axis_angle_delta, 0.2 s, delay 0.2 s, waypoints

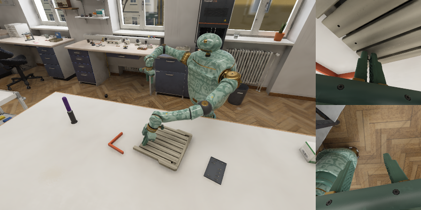R 412 -390 151, 0 0 -100, 17 -98 0, 58. L 744 204 45, 42 -7 -91, 19 98 1, 6. Base. Camera 977 821 823, -39 -71 -58, -88 47 0

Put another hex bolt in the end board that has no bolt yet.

right position: -0.1 0.0 0.0
left position: 0.0 0.0 -0.7; rotation: -0.03 0.92 -0.40 1.2; gripper: 0.0
base: 0.0 0.0 0.0
